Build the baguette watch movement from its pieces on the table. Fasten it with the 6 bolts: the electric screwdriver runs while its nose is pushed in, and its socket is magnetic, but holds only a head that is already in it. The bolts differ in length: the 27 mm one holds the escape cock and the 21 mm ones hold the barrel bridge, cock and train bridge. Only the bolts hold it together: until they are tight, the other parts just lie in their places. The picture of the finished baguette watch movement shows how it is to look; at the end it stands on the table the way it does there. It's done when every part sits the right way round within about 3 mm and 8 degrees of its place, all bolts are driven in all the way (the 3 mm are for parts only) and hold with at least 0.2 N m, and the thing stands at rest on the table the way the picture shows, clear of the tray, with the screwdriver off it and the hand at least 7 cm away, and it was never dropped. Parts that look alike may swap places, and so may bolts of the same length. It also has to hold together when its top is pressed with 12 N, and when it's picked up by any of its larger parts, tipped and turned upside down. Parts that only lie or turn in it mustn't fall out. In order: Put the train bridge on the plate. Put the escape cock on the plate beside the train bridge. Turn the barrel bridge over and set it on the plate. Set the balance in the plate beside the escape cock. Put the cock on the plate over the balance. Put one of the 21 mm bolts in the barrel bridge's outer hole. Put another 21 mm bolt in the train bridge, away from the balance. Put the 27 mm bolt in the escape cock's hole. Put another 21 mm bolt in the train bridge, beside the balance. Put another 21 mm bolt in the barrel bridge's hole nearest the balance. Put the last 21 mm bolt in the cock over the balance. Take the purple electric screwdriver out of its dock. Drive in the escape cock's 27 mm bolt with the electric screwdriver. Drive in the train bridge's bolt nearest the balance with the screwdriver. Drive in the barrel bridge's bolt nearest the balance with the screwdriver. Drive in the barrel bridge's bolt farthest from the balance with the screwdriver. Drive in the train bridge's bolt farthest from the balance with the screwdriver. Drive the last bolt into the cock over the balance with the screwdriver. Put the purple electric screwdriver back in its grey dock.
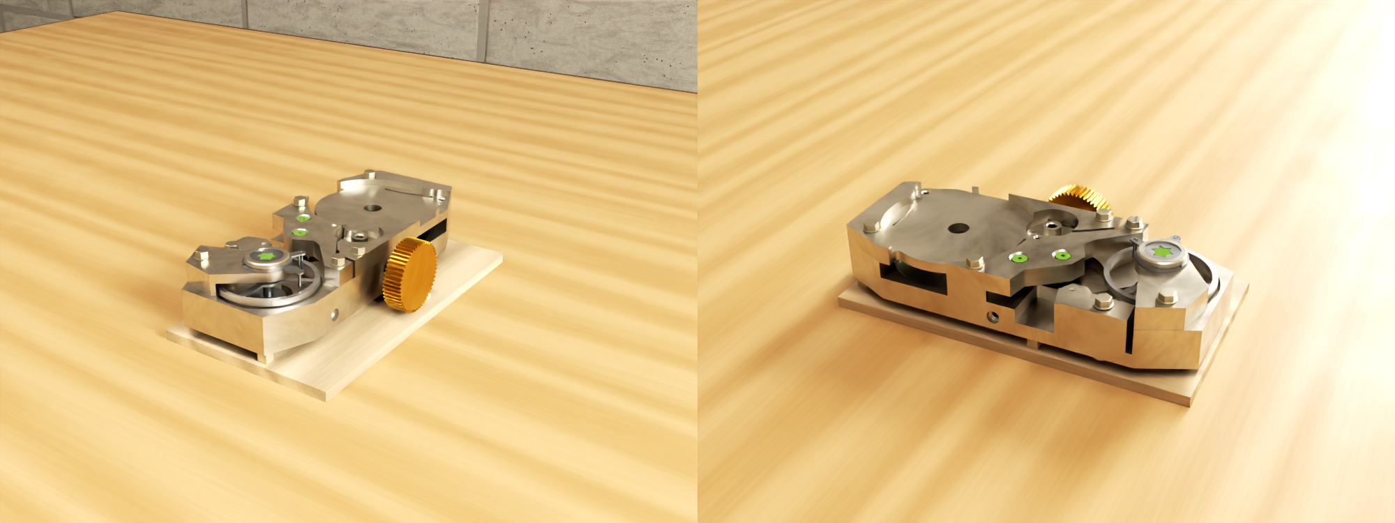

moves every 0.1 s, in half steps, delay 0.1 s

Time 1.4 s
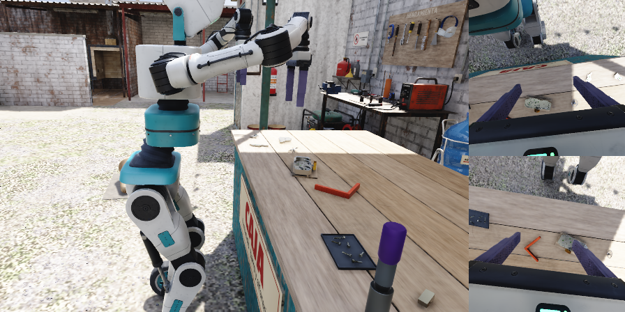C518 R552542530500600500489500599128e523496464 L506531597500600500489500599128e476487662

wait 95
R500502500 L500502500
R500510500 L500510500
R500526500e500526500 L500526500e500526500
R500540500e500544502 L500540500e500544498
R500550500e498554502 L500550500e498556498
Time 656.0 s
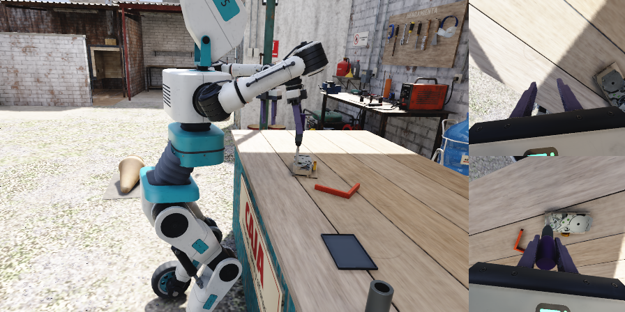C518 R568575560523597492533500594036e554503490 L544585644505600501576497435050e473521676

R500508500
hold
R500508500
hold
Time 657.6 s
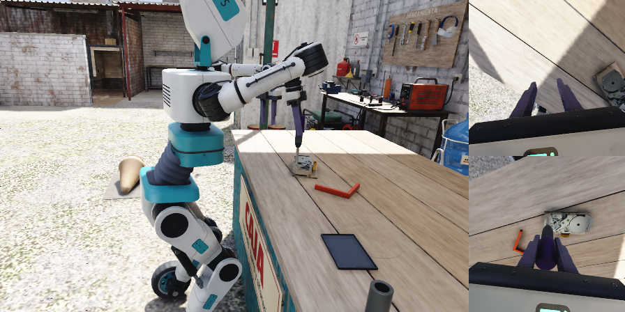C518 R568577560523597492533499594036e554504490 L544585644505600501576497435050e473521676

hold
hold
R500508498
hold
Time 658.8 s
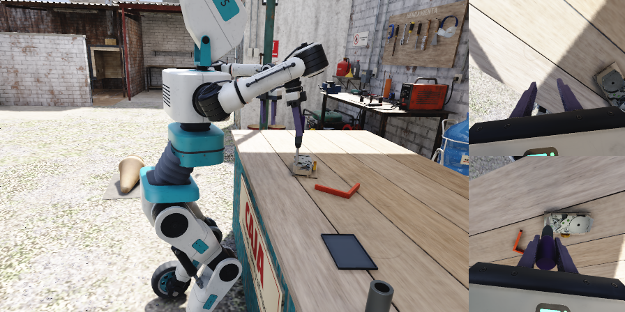C518 R568577560524597493533499594036e554504490 L544585644505600501576497435050e473521676

hold
R498510500
hold
hold
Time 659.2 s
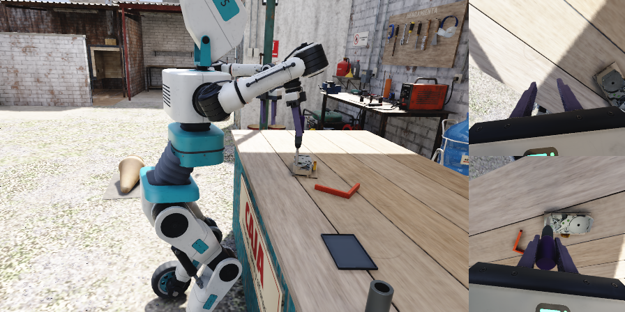C518 R568577560524597492533499594036e554504490 L544585644505600501576497435050e473521676

R500508498
R500510498
hold
R500510498
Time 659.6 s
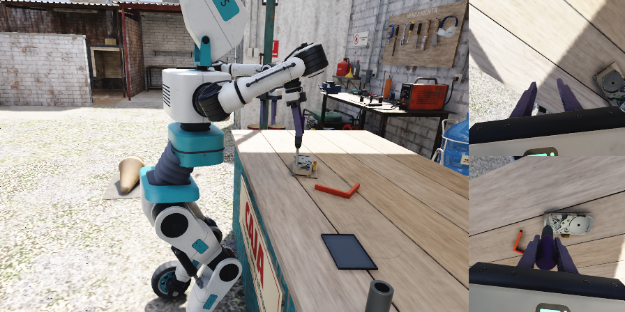C518 R568578560524597493533499594036e554504490 L544585644505600501576497435050e473521676

hold
hold
R500510498
hold
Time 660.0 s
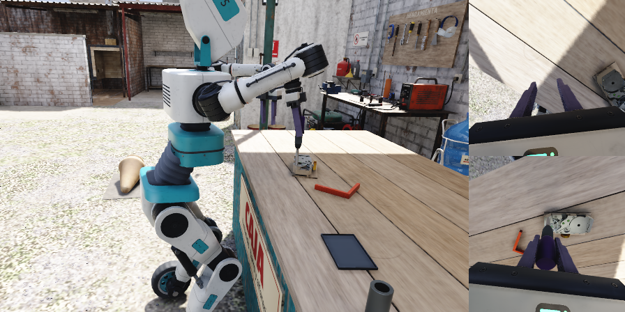C518 R568578560524597493533499594036e554504490 L544585644505600501576497435050e473521676

R500510498
hold
R500510498
hold
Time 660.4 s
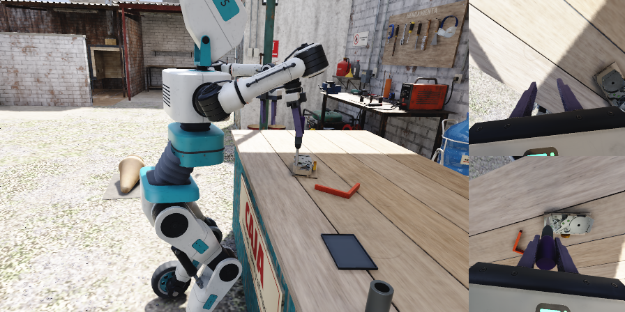C518 R568578560524597493533499594036e555504490 L544585644505600501576497435050e473521676

R500510498
hold
R500512498
hold
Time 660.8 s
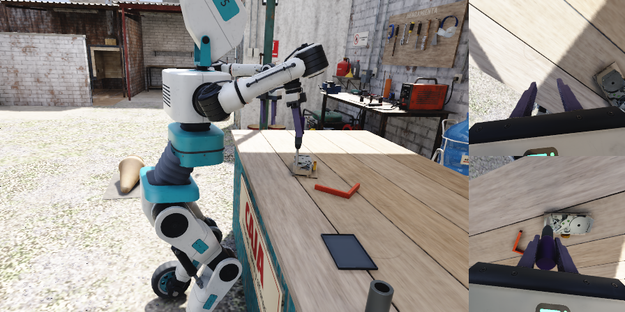C518 R568578560524597493533499594036e555504490 L544585644505600501576497435050e473521676

hold
hold
hold
hold
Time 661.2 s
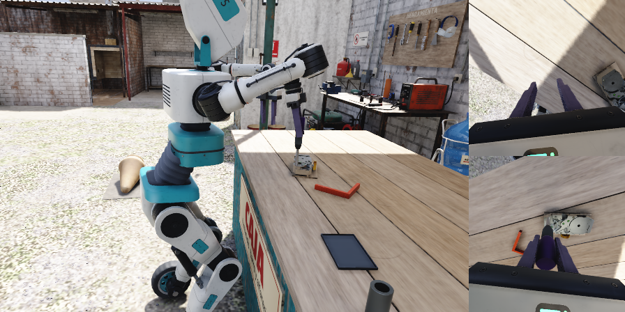C518 R568578560524597493532499595036e555504490 L544585644505600501576497435050e473521676

hold
hold
hold
hold
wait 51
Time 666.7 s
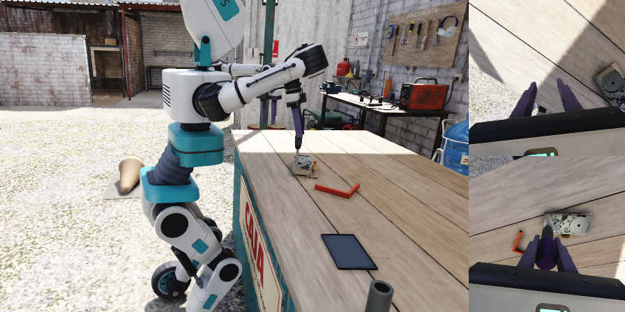C518 R568578560524597493533499594036e555504490 L544585644505600501576497435050e473521676

hold
hold
hold
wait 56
R500502498
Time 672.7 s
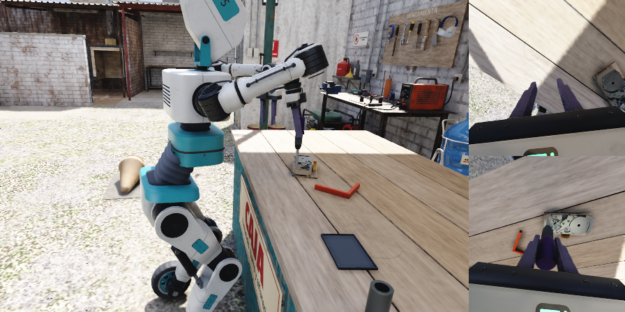C518 R568578560524597493533499594036e555504490 L544585644505600501576497435050e473521676

R498492498
R498484498
R500474496
R500450496
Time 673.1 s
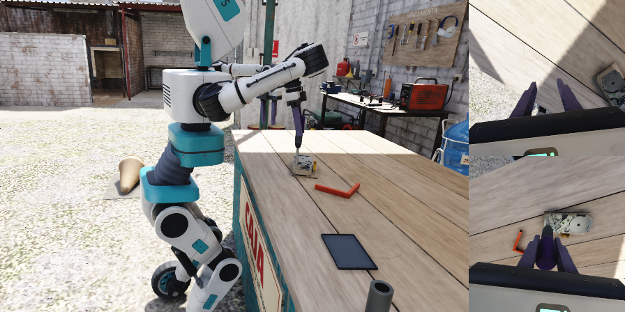C518 R568576560523597493533499594036e554504490 L544585644505600501576497435050e473521676

R498436500e484470497
R498440500
R498452500
R500472502
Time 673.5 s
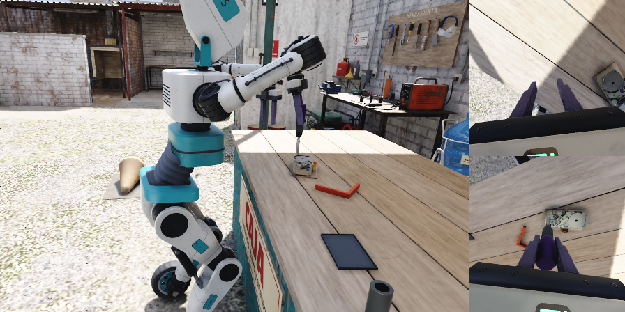C518 R568564559523597492533500594036e552499489 L544585644505600501576497435050e473521676

hold
hold
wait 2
B500500498
R500498496 L504500498 B500500494
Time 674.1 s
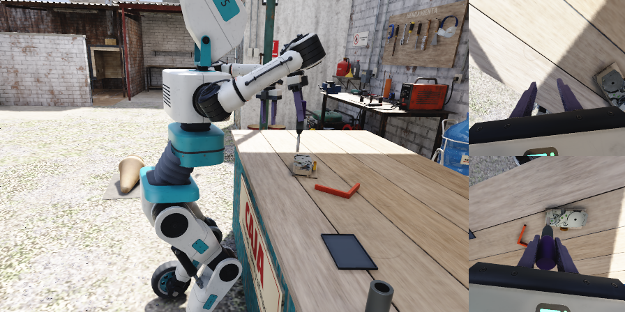C518 R568562559523597492533500594036e551498490 L544585644505600501576497435050e473521676

R501498490500502500500 L508500492500502500500 B500500488
R501498482500504500500 L513500485500504500500 B500500482
R501498478500506500500 L515500483500506500500 B500500476
R501498478500506500500 L517500481500506500500 B500500470
